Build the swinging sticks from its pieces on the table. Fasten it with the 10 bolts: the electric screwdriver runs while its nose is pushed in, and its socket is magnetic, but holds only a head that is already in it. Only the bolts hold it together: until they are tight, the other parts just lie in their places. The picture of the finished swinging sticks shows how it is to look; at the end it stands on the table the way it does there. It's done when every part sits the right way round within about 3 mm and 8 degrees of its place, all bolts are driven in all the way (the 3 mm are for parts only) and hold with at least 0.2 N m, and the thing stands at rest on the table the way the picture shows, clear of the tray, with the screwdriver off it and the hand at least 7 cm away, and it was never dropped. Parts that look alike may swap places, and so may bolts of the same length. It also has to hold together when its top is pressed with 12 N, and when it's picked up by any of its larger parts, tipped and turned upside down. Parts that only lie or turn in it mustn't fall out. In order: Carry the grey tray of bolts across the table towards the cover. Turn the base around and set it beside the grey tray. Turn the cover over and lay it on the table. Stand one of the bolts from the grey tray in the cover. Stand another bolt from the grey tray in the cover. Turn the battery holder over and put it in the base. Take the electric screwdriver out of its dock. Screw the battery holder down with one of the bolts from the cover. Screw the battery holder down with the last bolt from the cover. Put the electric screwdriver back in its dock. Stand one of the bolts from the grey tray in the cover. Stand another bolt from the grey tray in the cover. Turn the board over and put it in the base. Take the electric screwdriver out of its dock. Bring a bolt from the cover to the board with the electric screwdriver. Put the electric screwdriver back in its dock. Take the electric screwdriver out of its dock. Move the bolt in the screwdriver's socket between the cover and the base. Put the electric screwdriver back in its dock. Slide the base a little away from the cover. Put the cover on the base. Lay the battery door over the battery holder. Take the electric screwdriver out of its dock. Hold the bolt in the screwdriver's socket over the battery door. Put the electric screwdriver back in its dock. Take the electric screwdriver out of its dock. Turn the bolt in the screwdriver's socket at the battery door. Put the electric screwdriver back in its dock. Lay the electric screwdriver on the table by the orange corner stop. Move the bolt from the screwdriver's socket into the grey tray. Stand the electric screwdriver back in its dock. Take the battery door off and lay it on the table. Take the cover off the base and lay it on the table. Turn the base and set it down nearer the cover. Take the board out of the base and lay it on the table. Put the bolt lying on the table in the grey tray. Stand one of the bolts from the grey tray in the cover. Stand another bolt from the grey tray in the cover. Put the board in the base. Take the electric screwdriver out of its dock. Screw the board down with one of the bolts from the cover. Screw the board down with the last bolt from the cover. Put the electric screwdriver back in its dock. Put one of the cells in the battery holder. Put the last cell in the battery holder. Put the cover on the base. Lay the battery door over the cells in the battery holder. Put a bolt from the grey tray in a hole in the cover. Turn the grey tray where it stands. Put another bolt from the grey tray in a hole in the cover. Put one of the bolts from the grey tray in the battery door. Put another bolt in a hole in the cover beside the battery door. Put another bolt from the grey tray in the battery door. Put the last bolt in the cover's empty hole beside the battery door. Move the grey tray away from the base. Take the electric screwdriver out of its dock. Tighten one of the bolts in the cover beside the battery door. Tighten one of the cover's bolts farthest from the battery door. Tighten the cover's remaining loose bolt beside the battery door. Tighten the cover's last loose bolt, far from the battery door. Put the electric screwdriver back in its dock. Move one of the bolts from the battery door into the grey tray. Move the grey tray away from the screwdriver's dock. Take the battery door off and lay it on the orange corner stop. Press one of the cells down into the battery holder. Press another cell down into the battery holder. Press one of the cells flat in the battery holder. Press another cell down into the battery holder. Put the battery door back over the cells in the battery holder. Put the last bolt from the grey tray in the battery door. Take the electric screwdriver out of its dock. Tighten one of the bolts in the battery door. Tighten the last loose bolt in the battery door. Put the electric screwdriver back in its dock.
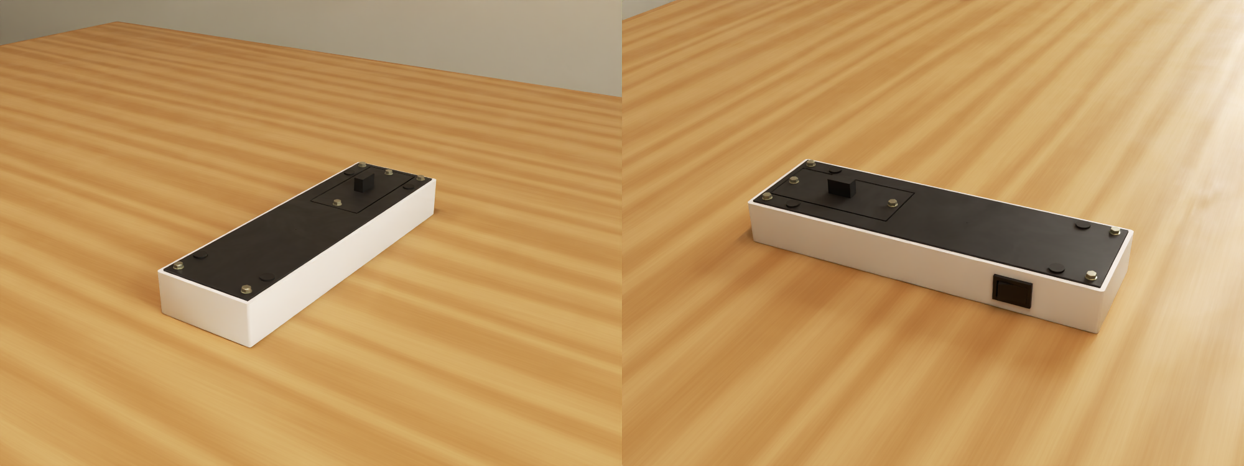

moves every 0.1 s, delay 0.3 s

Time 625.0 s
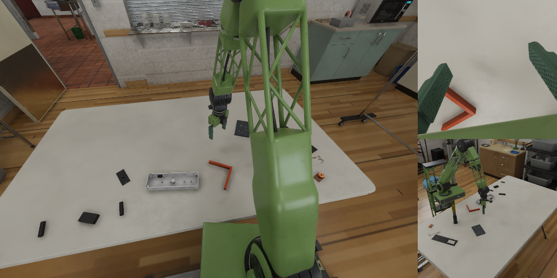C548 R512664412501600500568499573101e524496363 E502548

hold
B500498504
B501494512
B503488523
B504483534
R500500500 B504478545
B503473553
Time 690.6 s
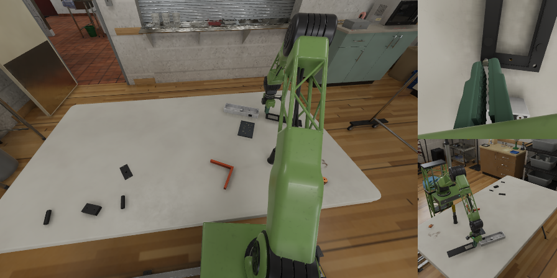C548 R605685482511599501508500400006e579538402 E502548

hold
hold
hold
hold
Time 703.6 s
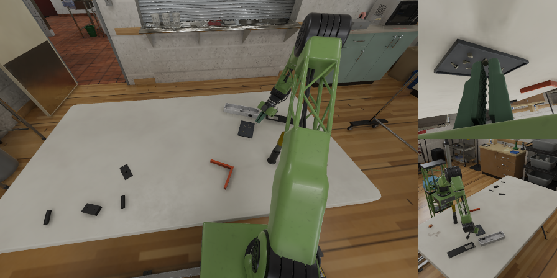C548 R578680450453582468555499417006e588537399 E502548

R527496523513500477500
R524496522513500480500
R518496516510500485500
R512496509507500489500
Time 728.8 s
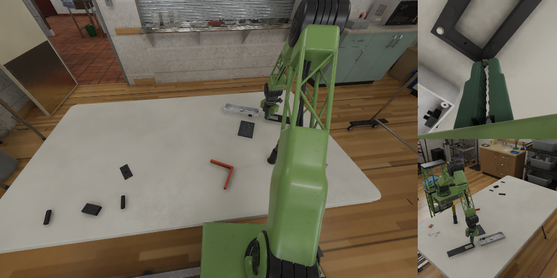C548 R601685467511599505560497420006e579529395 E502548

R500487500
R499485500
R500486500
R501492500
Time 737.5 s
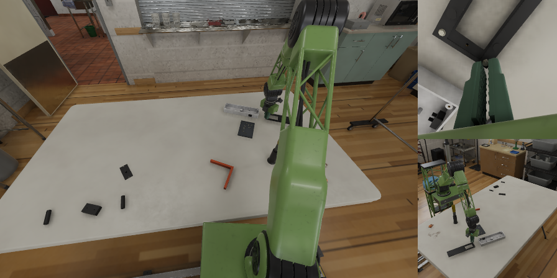C548 R601685468511599505557497418006e578529396 E502548

hold
hold
hold
hold
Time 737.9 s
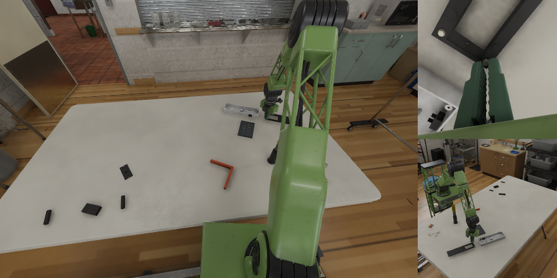C548 R601686468511599505557497418006e578530396 E502548

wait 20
R500499499
R500497499
R500495500
R500495500
R500497500
hold
hold
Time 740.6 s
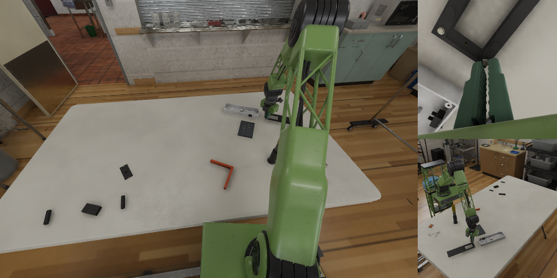C548 R601684467511599505557497418006e578529395 E502548

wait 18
R499500500
R499500501
hold
hold
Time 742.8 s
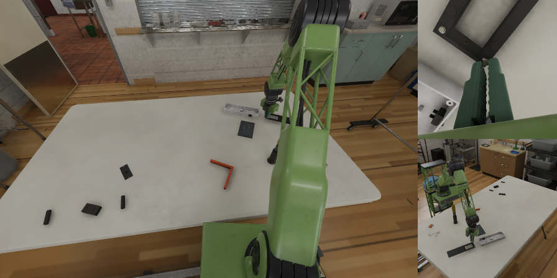C548 R601684467511599505557497418006e578528395 E502548

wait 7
R499501500
R499503500
R500504500
hold
hold
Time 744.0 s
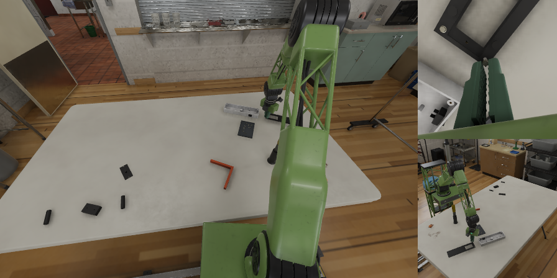C548 R601684468511599505557497418006e578528395 E502548

hold
hold
hold
hold
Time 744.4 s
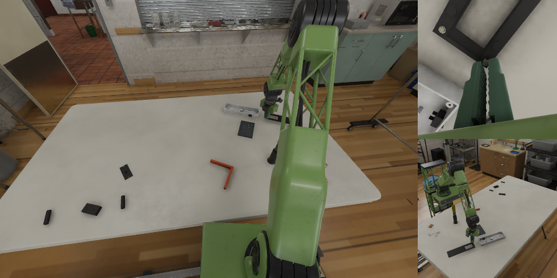C548 R601685468511599505557497418006e578529396 E502548

hold
hold
hold
R500501499
hold
R500501500
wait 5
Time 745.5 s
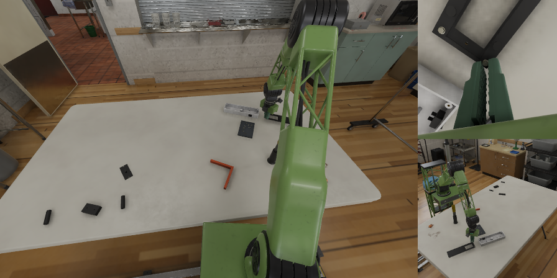C548 R601685468511599505557497418006e578529396 E502548

hold
hold
hold
hold
hold
hold
hold
hold
hold
hold
hold
hold
hold
hold
hold
hold
hold
hold
hold
hold
hold
hold
R501499500
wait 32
R500500500500500500515
R500500500500500500505
hold
hold
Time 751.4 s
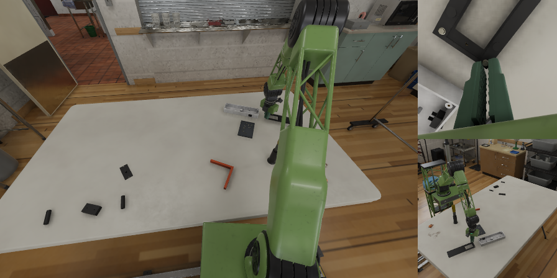C548 R601685468511599505557497418006e578529396 E502548

R500496500
R499485501499500500500
R493478498497497499500
R479483491490491498500
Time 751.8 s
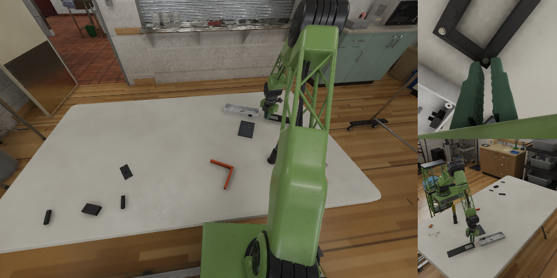C548 R601685467511599504557497418011e578529396 E502548

R467492485484486498500
R460497481480483498500
R458496478479481499518
R456497478478481500500
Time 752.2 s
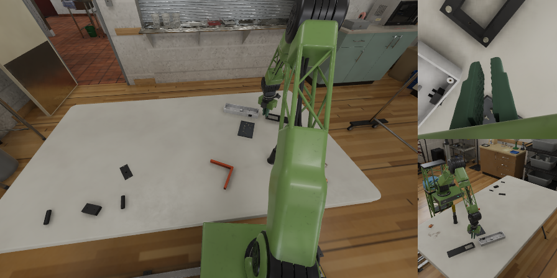C548 R595678465513599496564488424011e574525394 E502548

R455496478477482502521
R455496479477482503500
R456496479476483504507
R454496479476484506500
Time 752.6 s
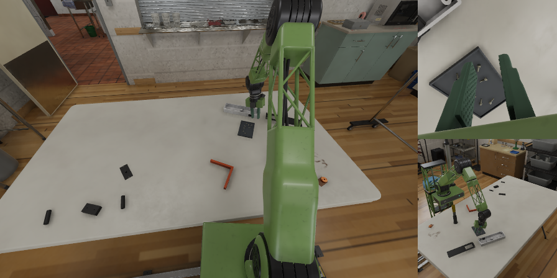C548 R576676455519593470582468453035e560528397 E502548

R454495480476484507506
R454493479476485508500
R455495479476486509506
R456495479475488510500
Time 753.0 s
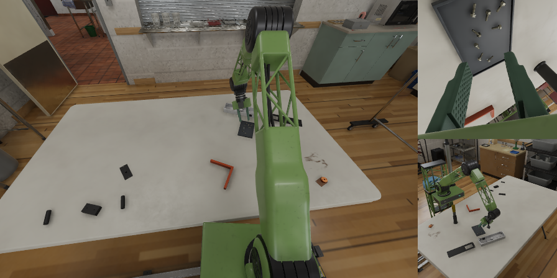C548 R556674445524580445593464488046e545534403 E502548

R456495480475489511508
R459495482477490511500
R465494485481493510500
R474497491486496507500
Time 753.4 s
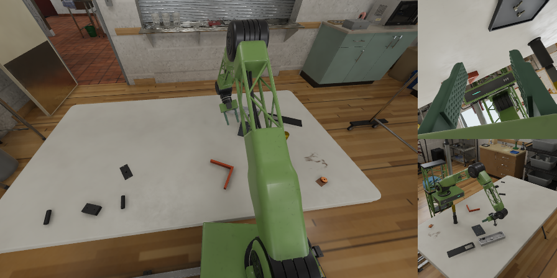C548 R536671436528560425596479519058e531543407 E502548

R484499495490497504500
R491499496495498502500
R496500497498500501500
hold
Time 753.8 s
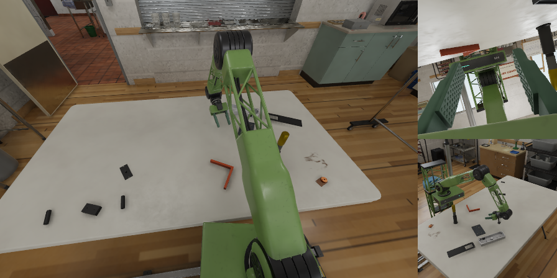C548 R523669431530544415595498532062e520552410 E502548

hold
hold
hold
hold
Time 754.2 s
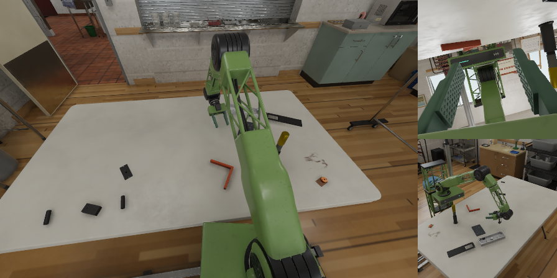C548 R521669430530541414594501533062e518553411 E502548

hold
B500500502
B499501508
B499501518
B500502527
B500503536
B500504544
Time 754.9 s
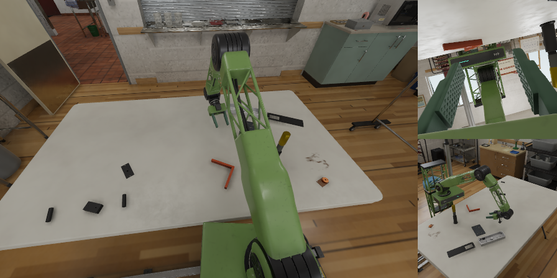C548 R521669430529541414595501533062e519553411 E502548

B500505551
B499505557
B500506564
B501506569
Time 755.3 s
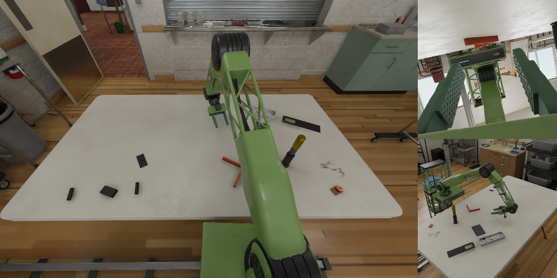C548 R521669430530541414595501533062e521553412 E502548

B500507573
B501507576
B502507578
B502507579
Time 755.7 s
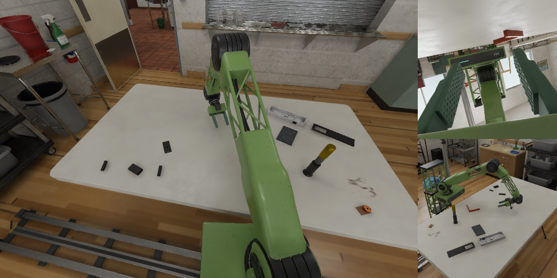C548 R521669430530541414594501533062e523553412 E502548

B502507580
B503507578
B503506576
B503506572
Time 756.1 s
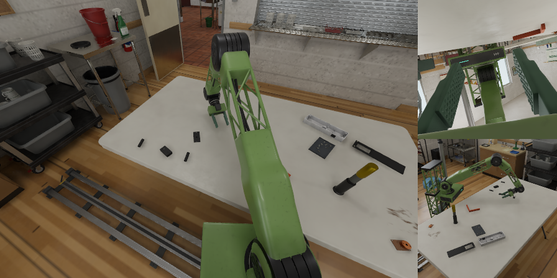C548 R521669430530541414594501533062e523553412 E502548

B504505568
B503504563
B503504557
B503503550
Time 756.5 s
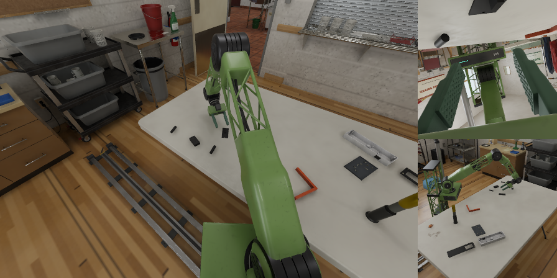C548 R521668430530541414594501533062e522553412 E502548

B502503542
B502502534
B502501526
B501501516
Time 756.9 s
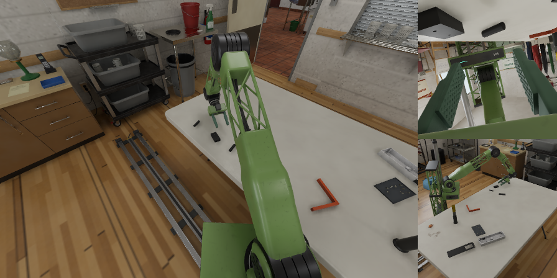C548 R521669430530541414594501533062e521553411 E502548

B500501507
hold
hold
hold
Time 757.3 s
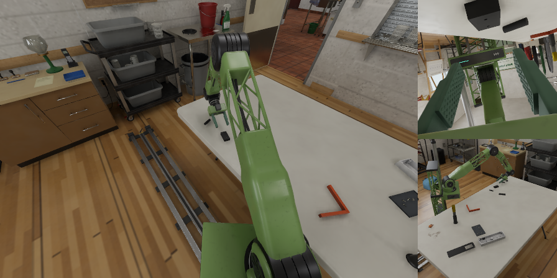C548 R521668430530541414594501533062e518553411 E502548

hold
hold
hold
hold
hold
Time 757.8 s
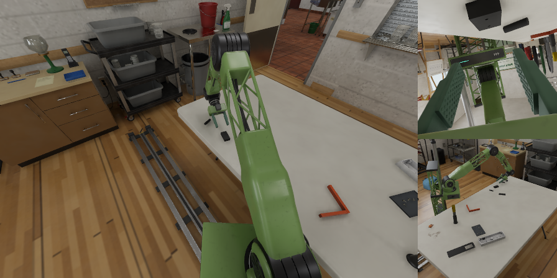C548 R521669430530541414594501533062e518553411 E502548

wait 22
R500500500500500500494
R502506498
R506515496500500500492
R508520495
R509520495
R507518496
R503516497
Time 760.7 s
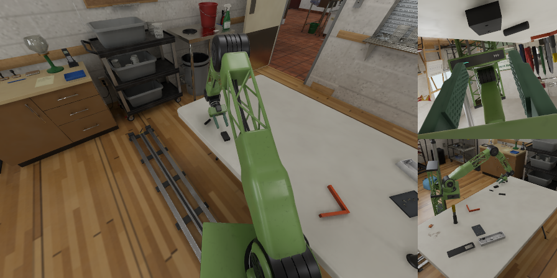C548 R522672429530541414594501533049e518555412 E502548

R500513499
R499509500
R500506500
R500504500
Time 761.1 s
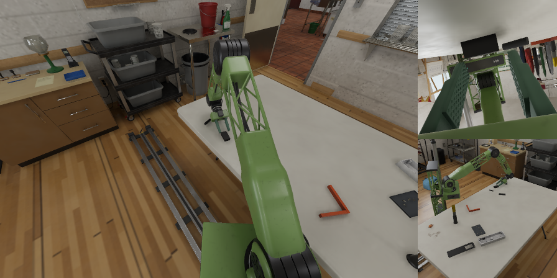C548 R525680427529541414595501533050e519560415 E502548

R501503500
hold
R500500499500501500485
hold
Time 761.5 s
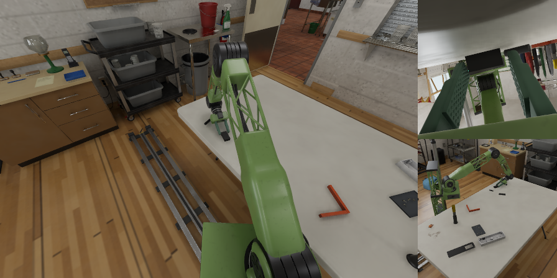C548 R525683427530541414595501533050e519562416 E502548

R500500500
hold
hold
hold
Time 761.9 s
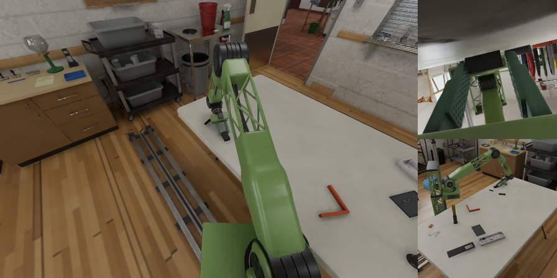C548 R525683427529541414595501532038e520562416 E502548

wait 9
R500493500
R500481499
R502472502502500502500
R503469507503500504500
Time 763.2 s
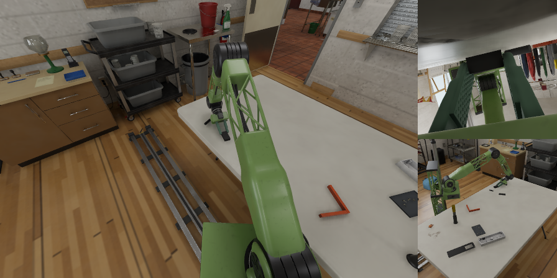C548 R525683427529541413595501532038e520562416 E502548

R506477516507500509500
R508490528513499515500
R511499536517499518500
R512504539519499520500
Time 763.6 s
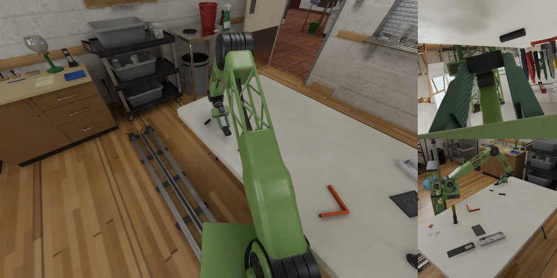C548 R526671429527546415595504532038e522553412 E502548

R512505541520499520500
R510506542520498520500
R509505543521497520500
R509504543521497519500
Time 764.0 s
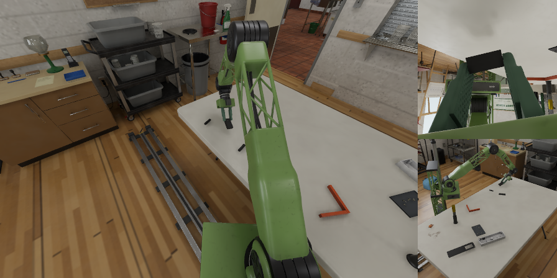C548 R531671445511571431590521537038e531544408 E502548

R510503543522498519500
R511503543522498518500
R512501543522497518500
R512500544523497517500
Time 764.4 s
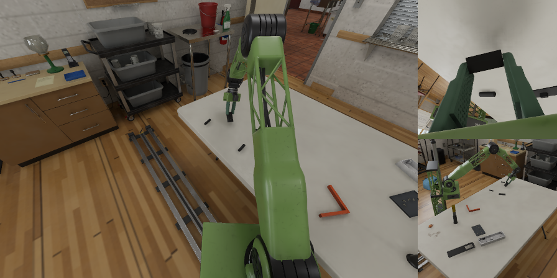C548 R535673464490589456580533549038e543539406 E502548

R512499544524497517500
R511497543524497516500
R512498543524497516500
R511497543524497516500
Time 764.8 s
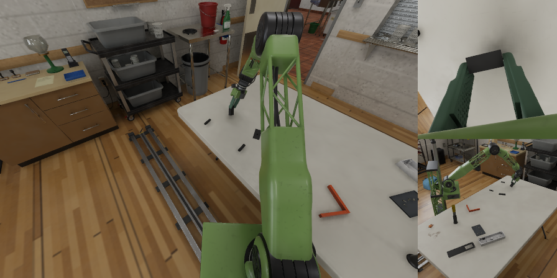C548 R540673484467593486569534564038e555538405 E502548

R511496543524498515500
R511495543525499514500
R512494542525499513500
R513495538523499512500
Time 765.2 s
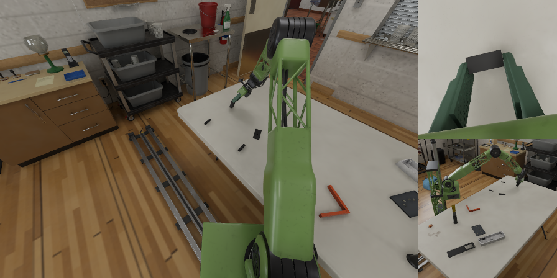C548 R545671503446583515558523578038e567541406 E502548

R510496530518500510500
R507498522513500507500
R503499513508500505500
R501500506504500503500
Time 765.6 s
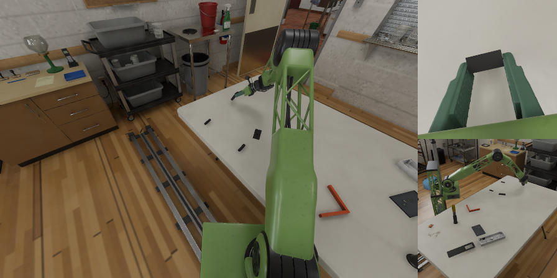C548 R550668520433563539554505584038e577550410 E502548

hold
hold
hold
hold
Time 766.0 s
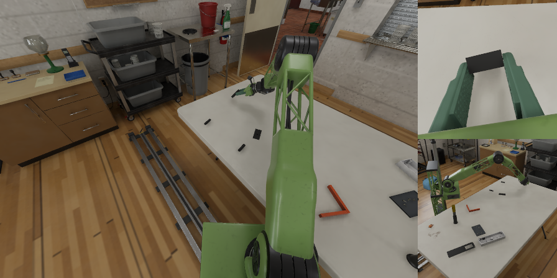C548 R551667525429554546554499584038e580556413 E502548

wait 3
B500499496
B500499489
B499500480
R500500500 B498499471
B498498463
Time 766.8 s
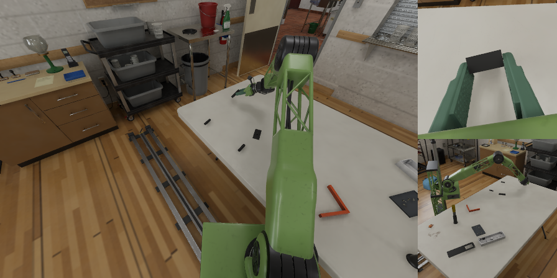C548 R551667525429554546554499584038e580556413 E502548

B497498455
B497497448
B497496442
B497496436
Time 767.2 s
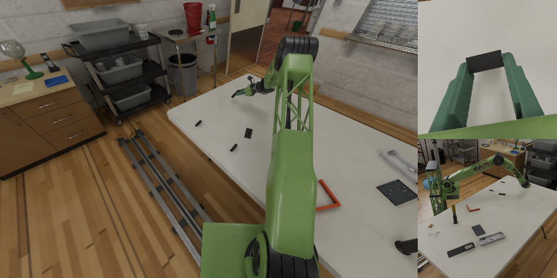C548 R552667525429554546554499584038e580556413 E502548

B497496431
B496496427
R500499500 B497495424
B497494422
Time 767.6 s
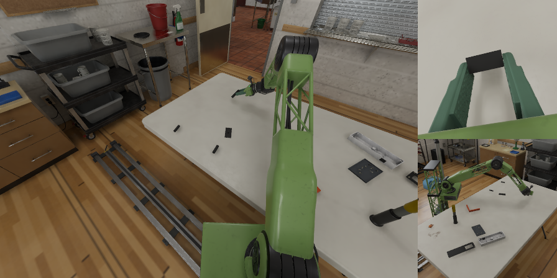C548 R552667525429554545553499584038e580556413 E502548

B497494421
B498494420
B498494421
B498494422
